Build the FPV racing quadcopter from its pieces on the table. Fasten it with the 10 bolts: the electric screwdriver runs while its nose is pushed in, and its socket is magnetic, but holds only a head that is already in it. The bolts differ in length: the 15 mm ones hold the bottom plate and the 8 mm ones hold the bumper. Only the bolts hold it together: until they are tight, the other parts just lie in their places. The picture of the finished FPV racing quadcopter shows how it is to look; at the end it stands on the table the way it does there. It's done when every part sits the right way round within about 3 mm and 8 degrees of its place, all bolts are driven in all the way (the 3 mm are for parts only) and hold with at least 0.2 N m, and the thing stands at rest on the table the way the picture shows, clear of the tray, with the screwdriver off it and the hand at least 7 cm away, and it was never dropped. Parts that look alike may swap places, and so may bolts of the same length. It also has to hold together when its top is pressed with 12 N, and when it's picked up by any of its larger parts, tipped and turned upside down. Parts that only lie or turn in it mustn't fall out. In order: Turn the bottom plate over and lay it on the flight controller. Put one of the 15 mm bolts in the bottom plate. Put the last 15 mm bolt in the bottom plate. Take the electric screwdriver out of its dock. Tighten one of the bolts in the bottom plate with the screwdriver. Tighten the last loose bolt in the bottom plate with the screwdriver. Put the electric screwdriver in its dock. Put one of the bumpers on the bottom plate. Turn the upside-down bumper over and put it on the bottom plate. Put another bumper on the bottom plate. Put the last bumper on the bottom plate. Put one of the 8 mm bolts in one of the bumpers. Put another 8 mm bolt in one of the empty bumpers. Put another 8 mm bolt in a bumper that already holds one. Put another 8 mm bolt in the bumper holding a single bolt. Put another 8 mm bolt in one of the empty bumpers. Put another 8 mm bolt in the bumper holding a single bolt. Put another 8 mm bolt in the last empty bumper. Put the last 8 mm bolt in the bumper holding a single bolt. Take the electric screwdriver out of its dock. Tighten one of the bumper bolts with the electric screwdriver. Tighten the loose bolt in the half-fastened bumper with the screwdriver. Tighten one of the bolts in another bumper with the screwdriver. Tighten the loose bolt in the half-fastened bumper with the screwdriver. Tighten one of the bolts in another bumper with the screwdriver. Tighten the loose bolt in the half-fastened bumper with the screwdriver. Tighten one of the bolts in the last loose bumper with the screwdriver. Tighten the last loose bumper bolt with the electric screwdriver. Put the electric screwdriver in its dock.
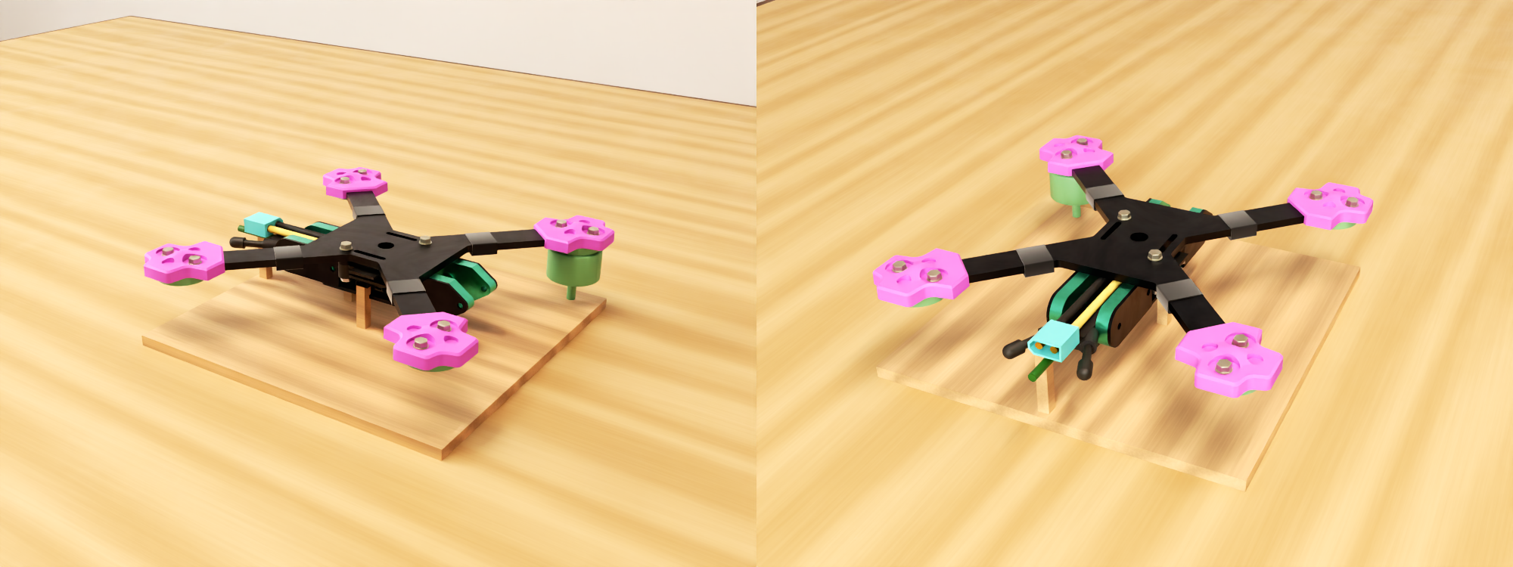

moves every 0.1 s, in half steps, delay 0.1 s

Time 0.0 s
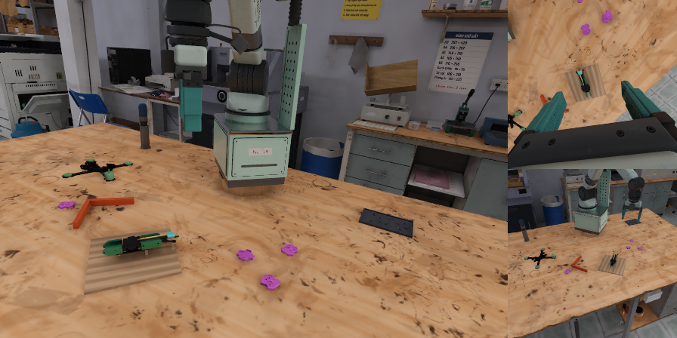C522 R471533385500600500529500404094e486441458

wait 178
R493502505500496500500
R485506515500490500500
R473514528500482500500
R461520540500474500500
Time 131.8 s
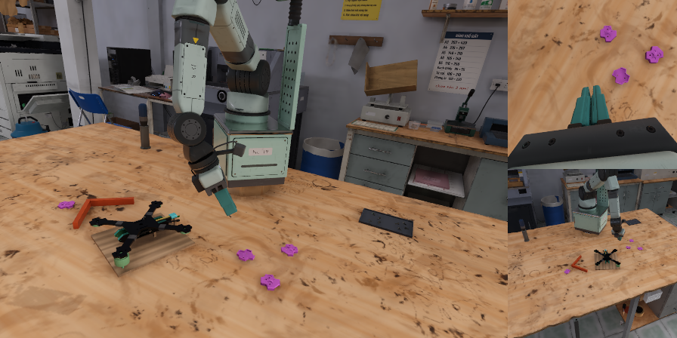C522 R486594410543590502516495401006e468465437

R385496476498514521500
R391498475500512520500
R389498477500512520500
R389500477502512520500
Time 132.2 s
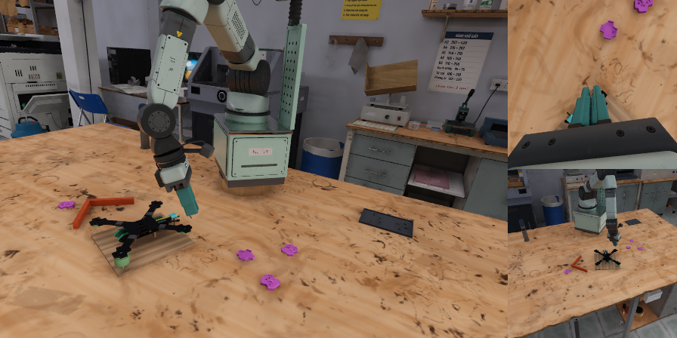C522 R465593406531595499509496400006e467464438

R390502479502514520500
R398504480504512518500
R404504480504512518500
R423506485503508514500
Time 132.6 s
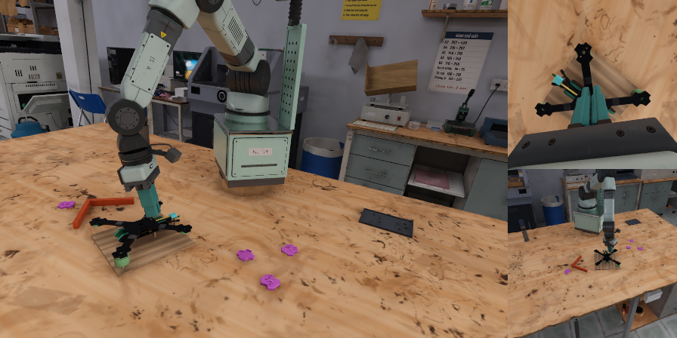C522 R441594401517599499499499400006e465470435

R449504490502506510500
R468502494
hold
hold
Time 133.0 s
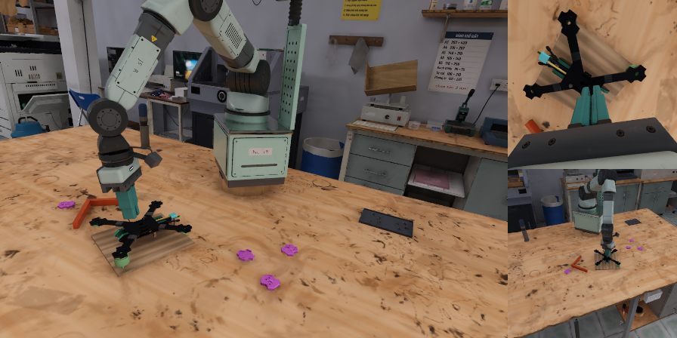C522 R433594400513599499496500400006e464472433

hold
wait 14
R502502498
R504504497
R508504498
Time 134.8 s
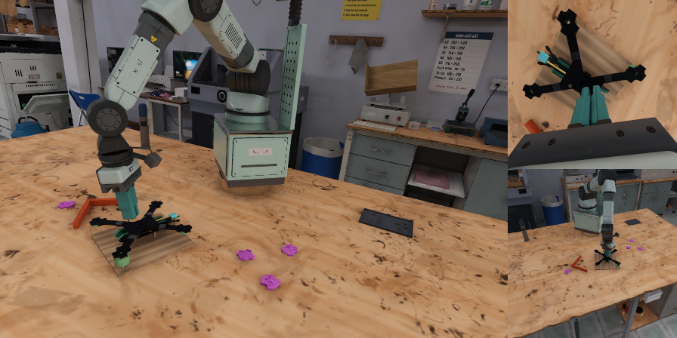C522 R434595399513599499496500400006e464472433

R510504500
R510506500
R508506498
R510506498
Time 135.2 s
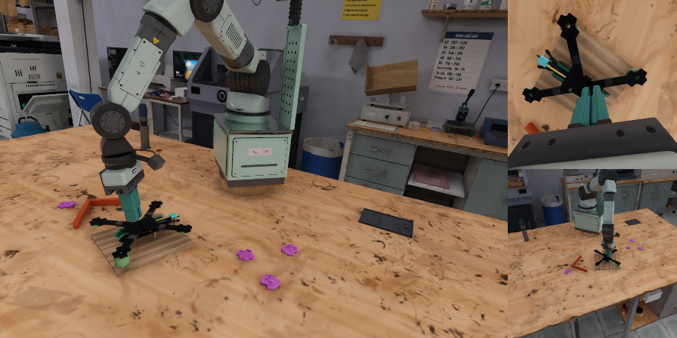C522 R435596399513599499496500400006e465473433

R510506500
R510506500
R510506500
R510506500
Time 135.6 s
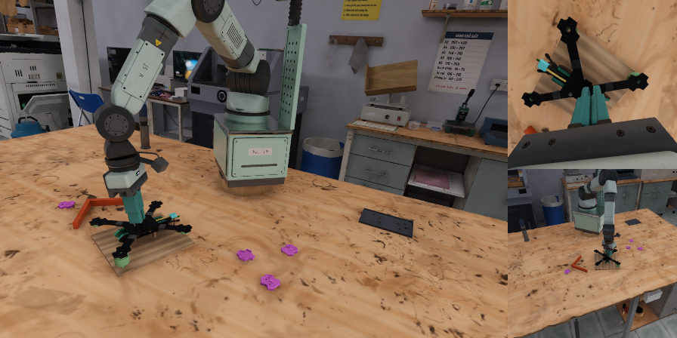C522 R438597399513599499496500400006e465473432

R506506501
R502506500
R502506500
hold
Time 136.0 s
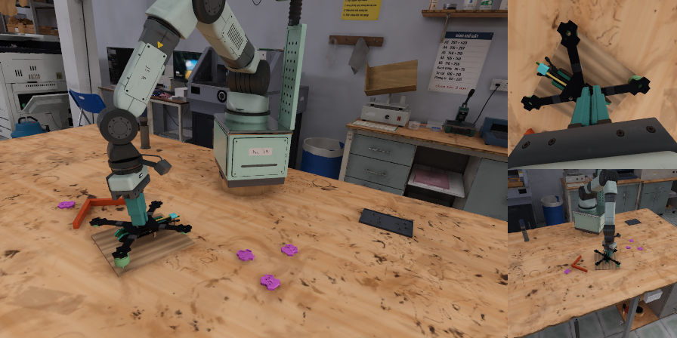C522 R438598399513599499497500400006e465473432

R500504500
R500504500
R500504500
R500504500
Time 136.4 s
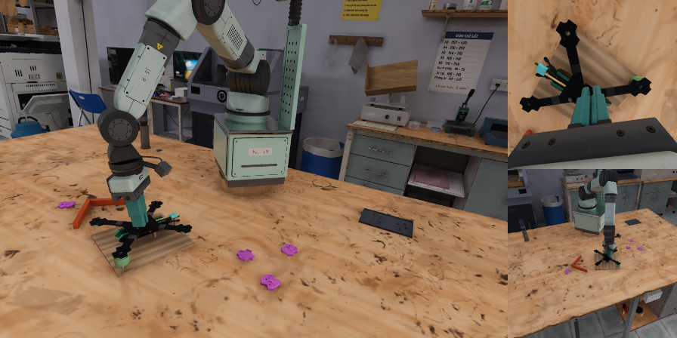C522 R439599399513599499496500400006e465474432

R500500500
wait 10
R500502500
R498502498
R498504500
R498504502
hold
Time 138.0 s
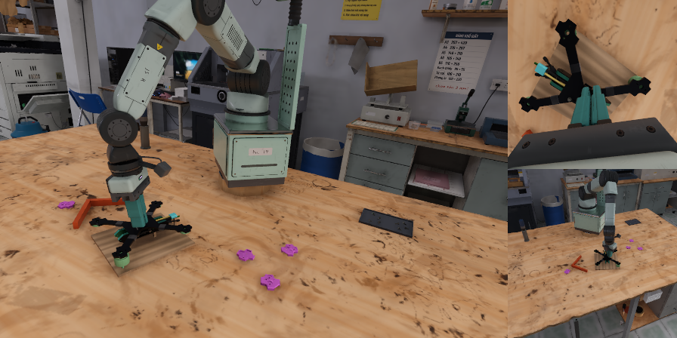C522 R438599399513599499497500400006e465474432

R499502504
R498502502500500500500
R498500500
R498500498
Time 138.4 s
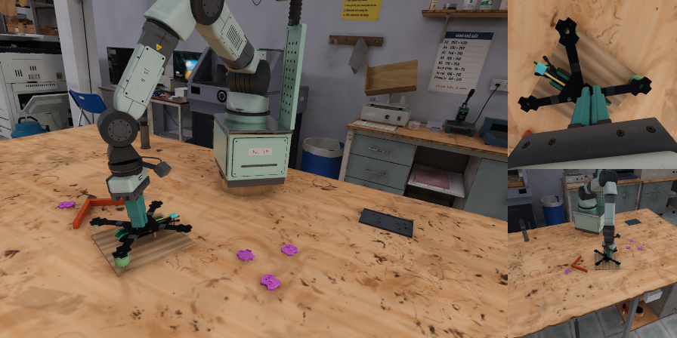C522 R438600399513599499497499400006e465474432

R497500496
R498502498
R498502500
R498502502499500504500
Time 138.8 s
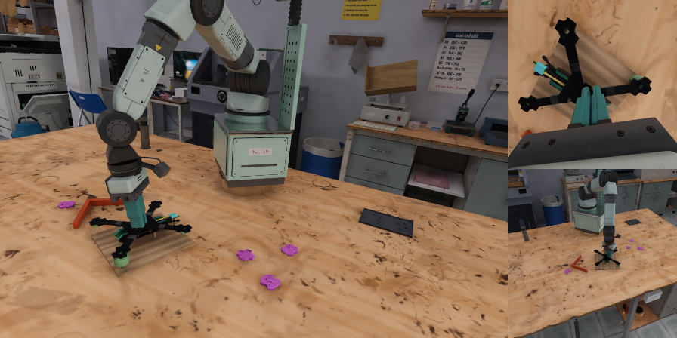C522 R438600399513599499497500400006e465474432

R498502502500502508500
R498502502501502514500
R500504502502500518500
R500506500501500524500
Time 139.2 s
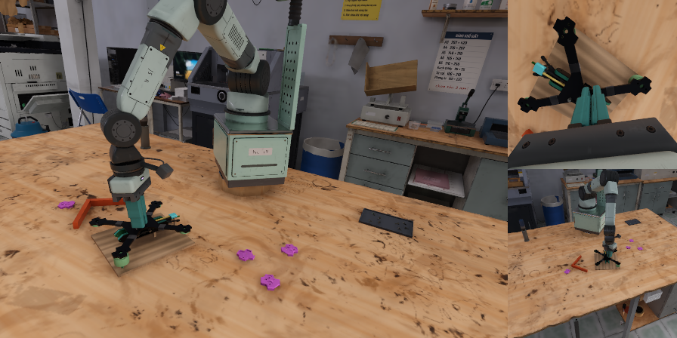C522 R438600399506600499496499400006e469473430

R500506500501500526500
R502508500501500526500
R502510500502500528500e578518474
R502508500501500524500
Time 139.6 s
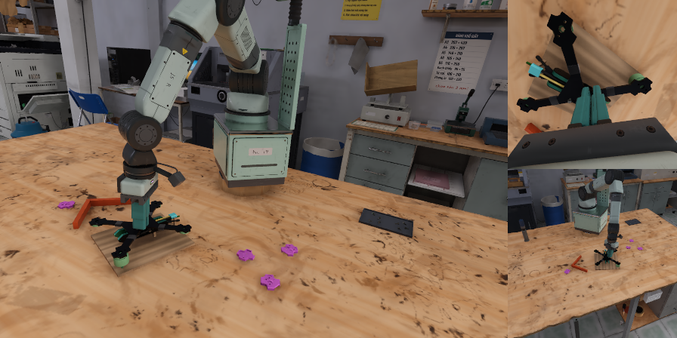C522 R438601399488599500496499400006e483475426

R502504500502500518500
R500500500500500510500
R500500500501500506500
hold
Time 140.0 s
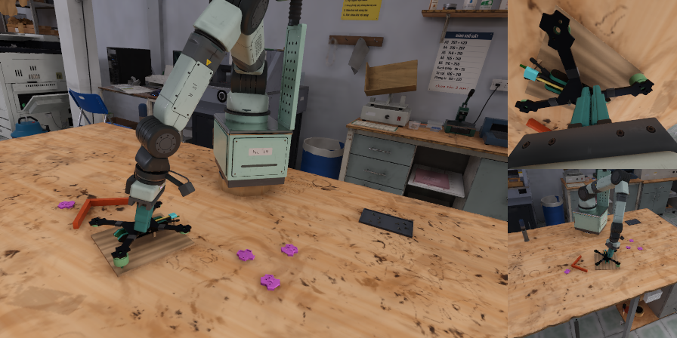C522 R439602399477597500496499400006e490477424

R502500500500500500500
hold
hold
hold
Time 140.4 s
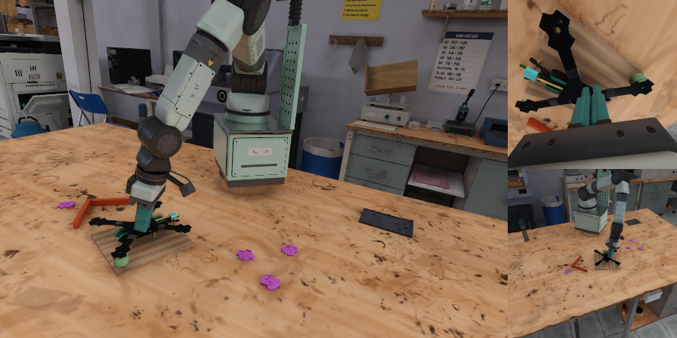C522 R439602399476597500496499400006e490477424

R500500500500500500514
R500500500500500500505
R498500500
hold
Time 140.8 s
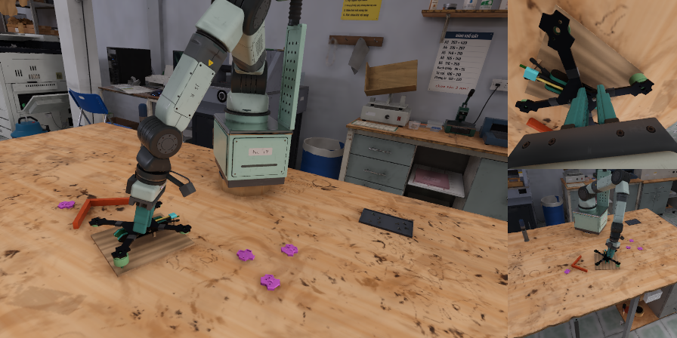C522 R439602399476597500496499400020e490477424

hold
hold
hold
hold
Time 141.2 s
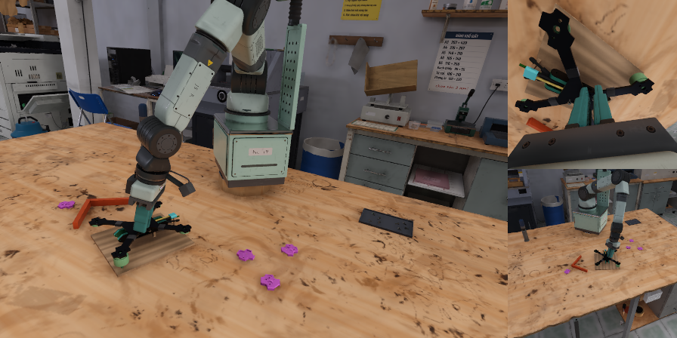C522 R438602399476597500496499400011e490477424

hold
hold
hold
hold
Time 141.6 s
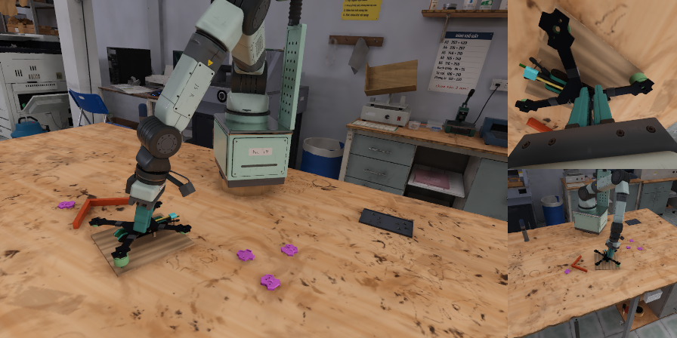C522 R438602399476597500496499400011e490477424

hold
hold
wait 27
R500498500
R500494500
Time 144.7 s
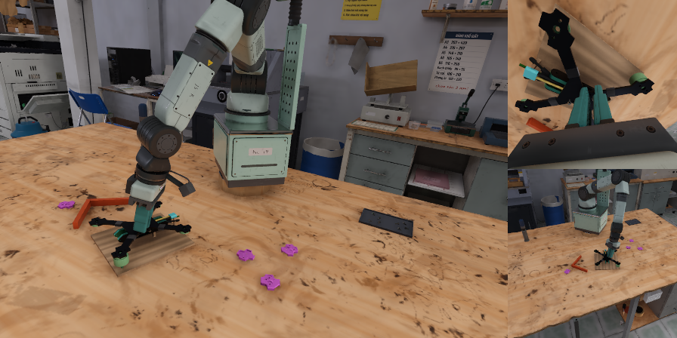C522 R438602399476597500496499400011e490477424

R498490502
R498484509500502500500
R495476524500508500500
R488472541498512498500
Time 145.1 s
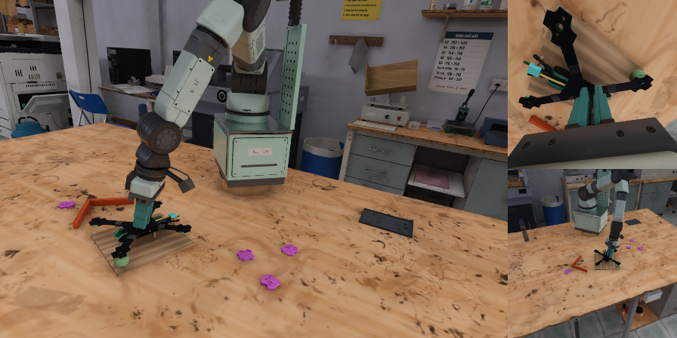C522 R438599400476597500495499400011e490475425

R480470561498518498500
R471468581498524498500
R470468594498528498500
R467470600497530496500
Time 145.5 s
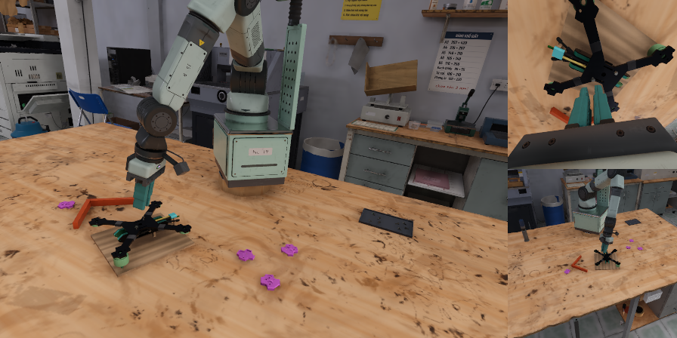C522 R434593414478597502481498402011e486467430

R469472600497530496500
R468470602498530498500
R469470600498530498500
R467472598498530498500
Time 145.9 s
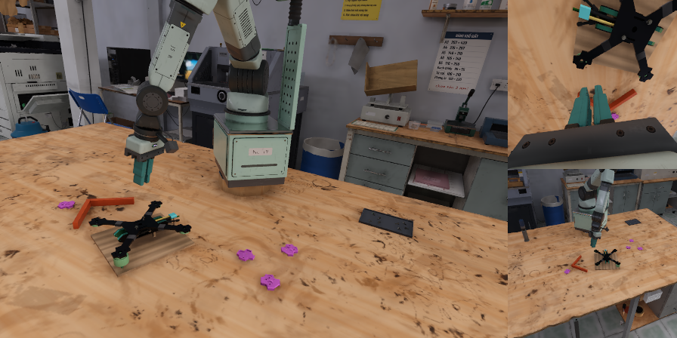C522 R426586437480598504458495409011e474455443

R469474598498530498540
R471476600498530498540
R471476600497530496540
R468476602495532497500
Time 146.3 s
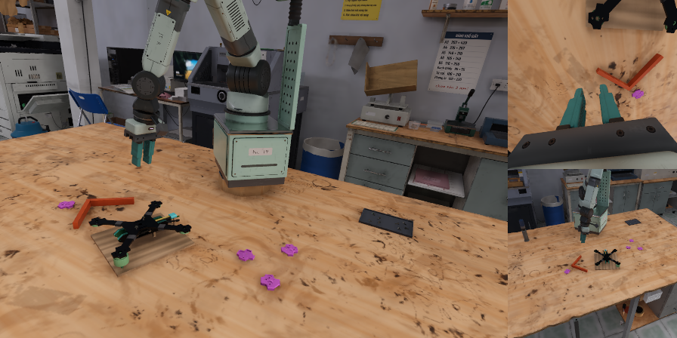C522 R419581458483598506439494421041e464449456

R467476598496530499500
R467476600498530498500
R470476602498530498500e478488545
R469476600498530498500
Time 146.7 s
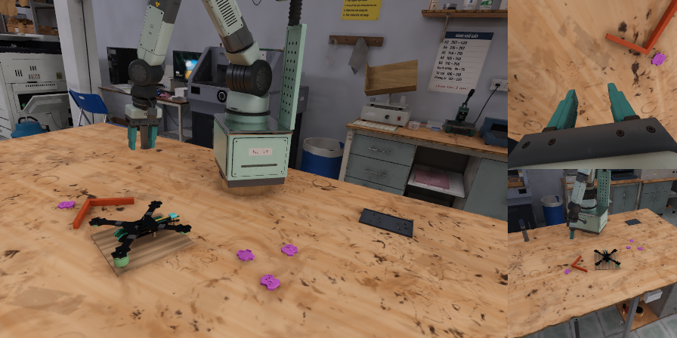C522 R413576478486599506424493435052e458445468

R465476601498530498500
R465476601497530496500
R467478600497530496500
R467480600498530498500
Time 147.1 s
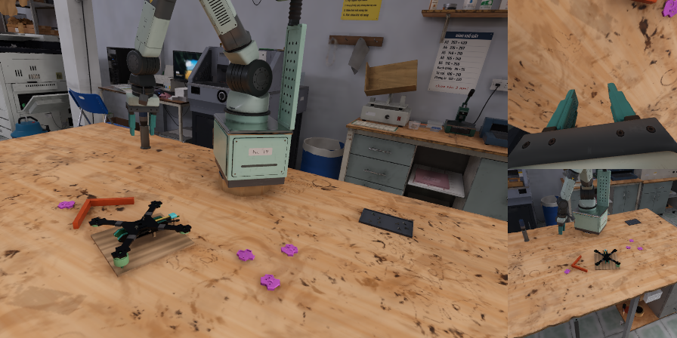C522 R406571499489599507412493453052e453444477

R466482603498530498500
R465482601498532498500
R467482598498530498500
R467482598498530498500
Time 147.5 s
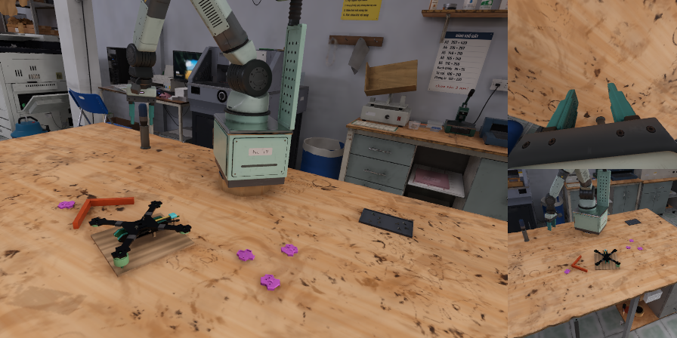C522 R399567520492599507404494474052e445446485

R467482598498530498500
R467482598496530499500
R469484598496530499500
R468486596498530498500
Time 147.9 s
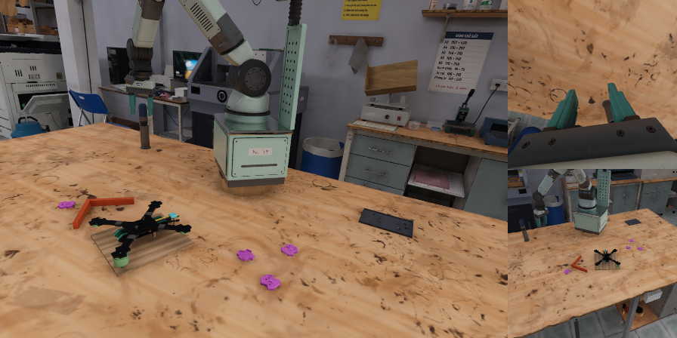C522 R392563540494600505400494495052e437450493

R467486598498530498500
R467488600498530498500
R468490602496530499500
R467492598496530499500
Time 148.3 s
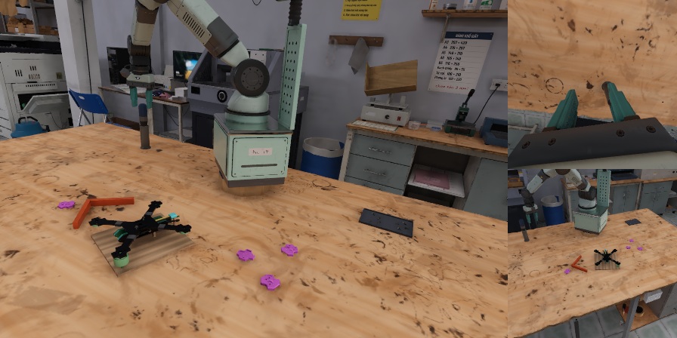C522 R386561558497600504401496514052e430456500

R467490600498530498500
R468490596498530498500e463554560
R472490593498528498500
R474494583498524498500
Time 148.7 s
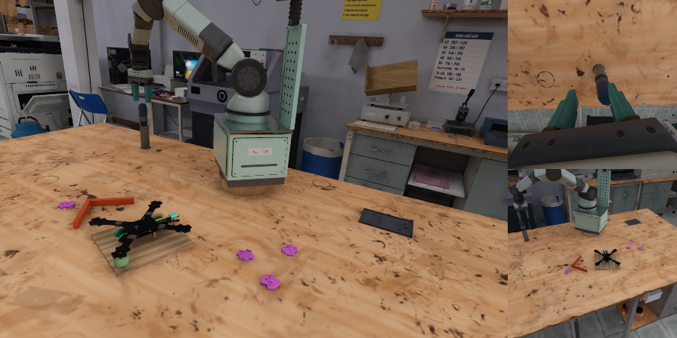C522 R379559579499600502407498536052e422466513

R477496566498520500500
R484500544498514500500
R491500524
R496500511500502500500
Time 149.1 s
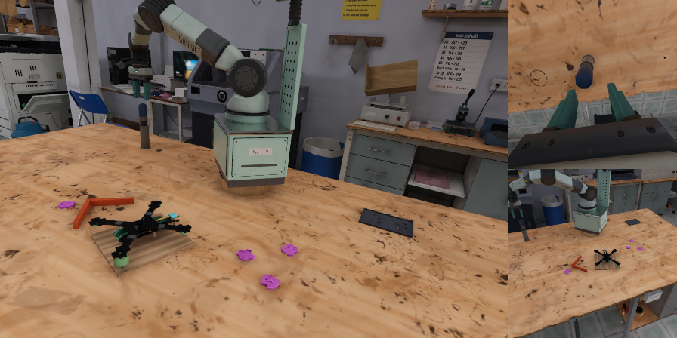C522 R375558591500600501412500547052e418475525

R498500502
hold
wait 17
R500500498500502500500
R503502493500508500500
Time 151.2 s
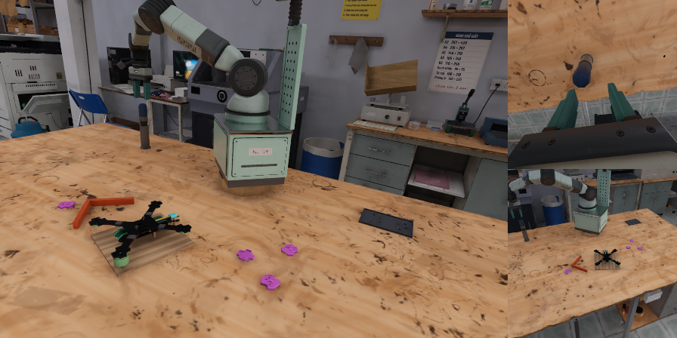C522 R375558591500600501412499548052e418476525

R505508485500514500500
R507518476500520500500
R507530472500522500494
R506544478500520500500
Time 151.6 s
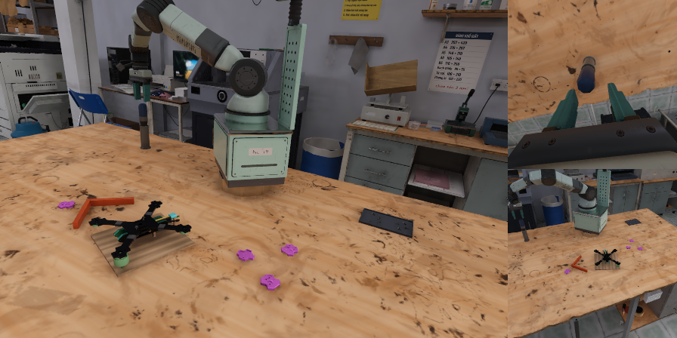C522 R376562587500600501419499558052e417475522

R503558485500512500500
R503568493
R502568498
R502558500
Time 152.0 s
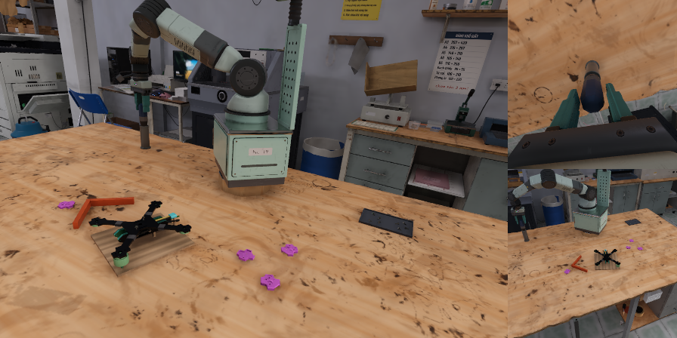C522 R377573585500600501422499563046e415479521

R502544500
R500528502
R498514500
R498504500
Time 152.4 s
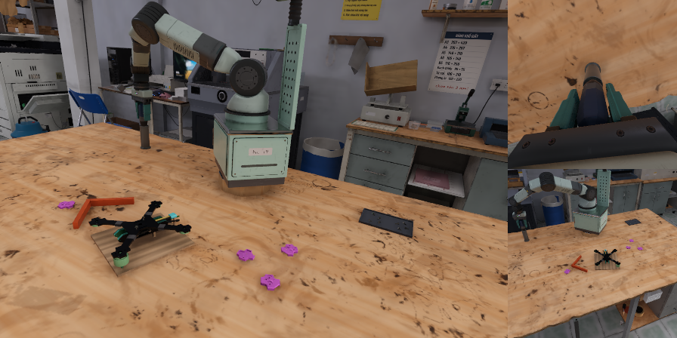C522 R377581585500600501422499563046e413484522

hold
R500500500500500500460
R500500500500500500460
R500500500500500500460
R500500500500500500463
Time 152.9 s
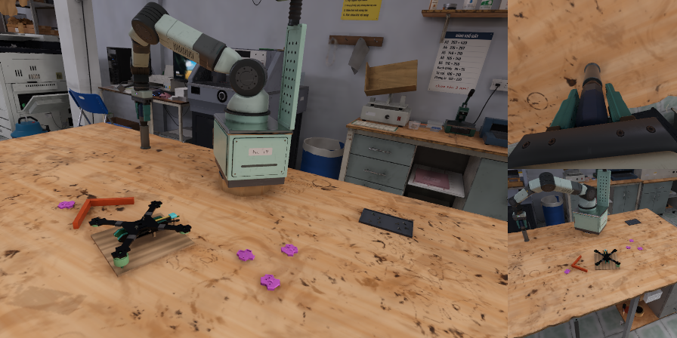C522 R377581585500600501422499563037e413484522

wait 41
R502498500
R500496500
R500488500
R500472500
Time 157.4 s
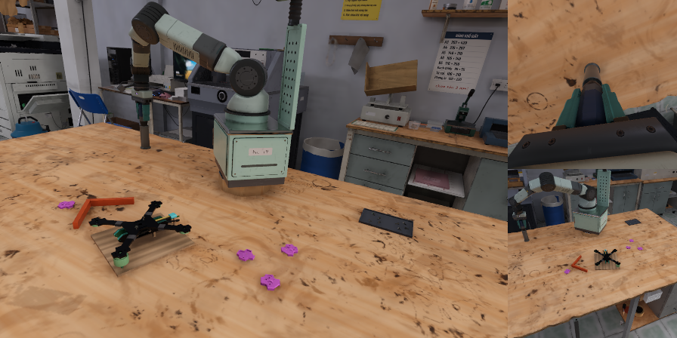C522 R377581585499600501422499563034e413484522

R498452500
R498432500
R500416500
R504408497
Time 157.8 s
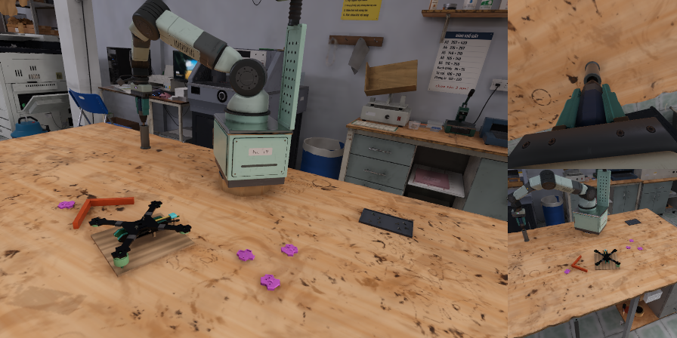C522 R377571585500600501422499563034e416477521

R506412489500498500500
R509434472500494500500
R514454448500490500500e519460451
R523480420498488498500
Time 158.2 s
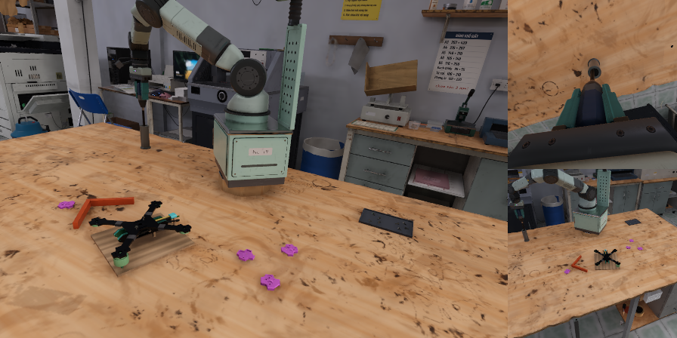C522 R378556583499600502421498561034e419470517

R529498409498486498500
R531506402500482498500
R535508401500482500500
R536508403500482500500
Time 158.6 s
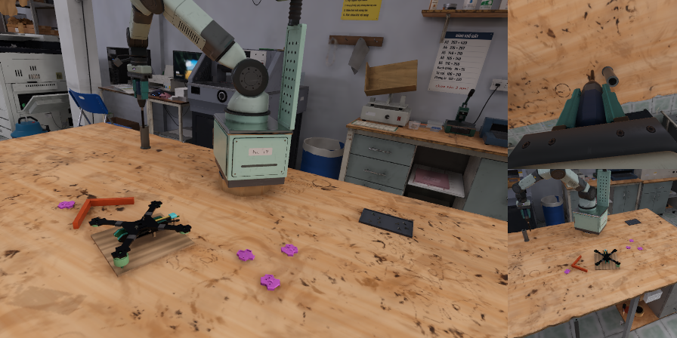C522 R384555563500600501414499551034e427459500

R535508399500482500500
R532504398500482498500
R533502400500484498500
R533502400500484498500
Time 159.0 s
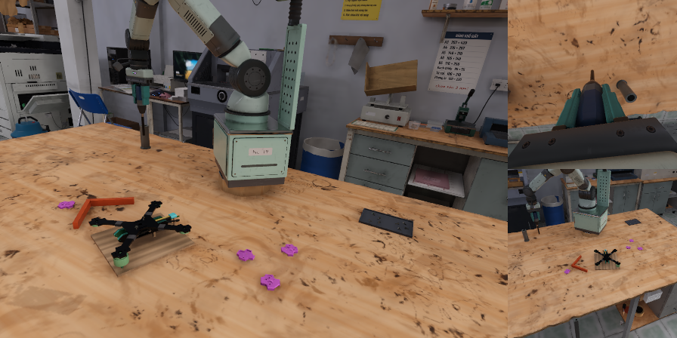C522 R391556542500600501408499540034e437451488

R533504402500482500500e549474451
R533506400498482500500
R535506399498482500500
R535506399500482500500
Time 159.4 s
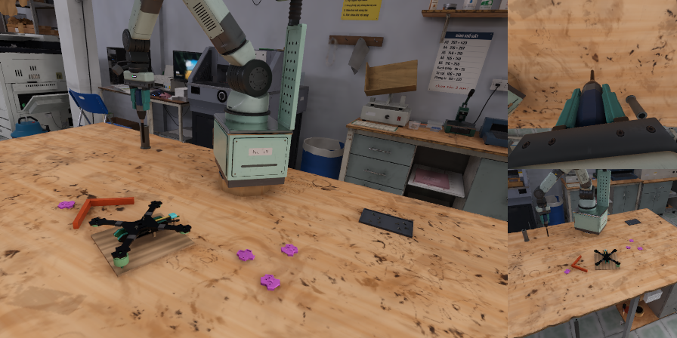C522 R397558524499600501405499530034e445447481

R532506398500482500500
R531506400500484498500
R533504400500484498500
R535504399500482500500e550492463
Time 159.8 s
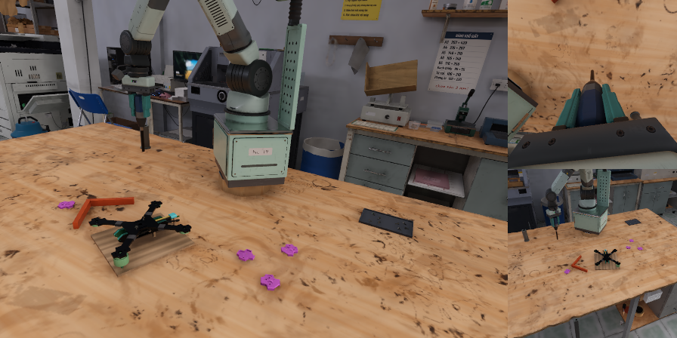C522 R404559503499600501402499518034e456443474

R536504397498482500500
R535504401498482500500
R533504402500482500500
R534504397500482500500
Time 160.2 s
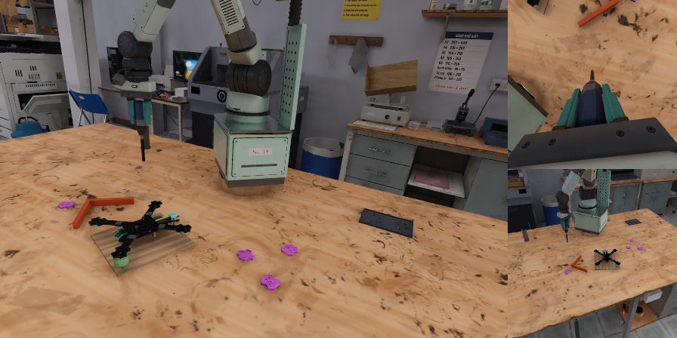C522 R412561480499600501400499503034e468442465

R534506395500482498500
R531504400500484500500
R531504402500484500500
R531506400498482500500e535514462
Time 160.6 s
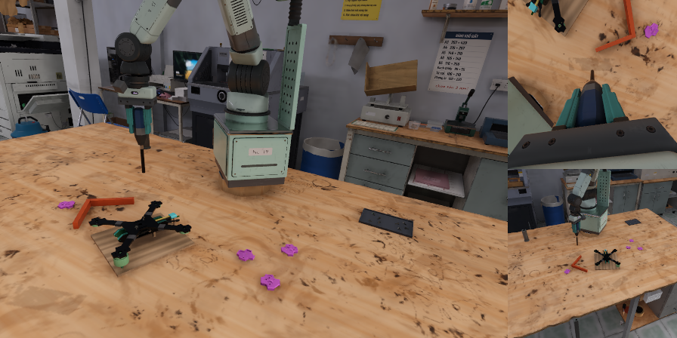C522 R419562461499600501400499492034e474443460

R533508400498482498500
R534506395500482500500
R533506391500482500500
R534508395500482500500
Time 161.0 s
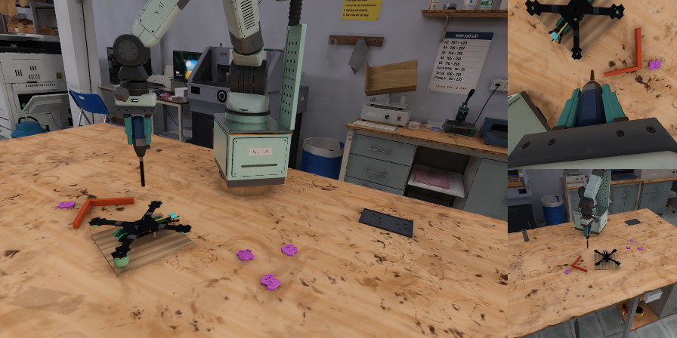C522 R426564437499600501402499478034e483447450

R533508402498482500500
R532506414498484500500
R523504432500488500500
R516502450500492500500
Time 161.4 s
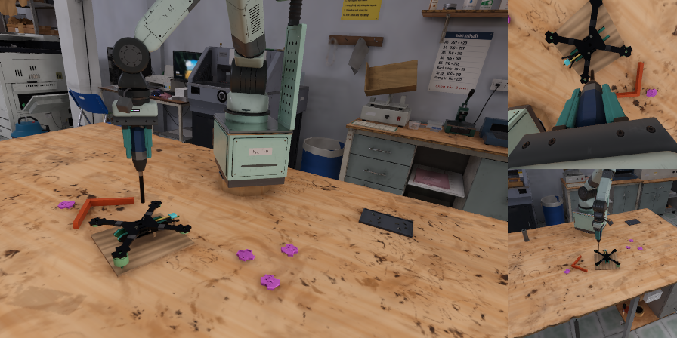C522 R433566418499600500406499467034e488452444

R509500472500496500500
R504498489
hold
R500498500
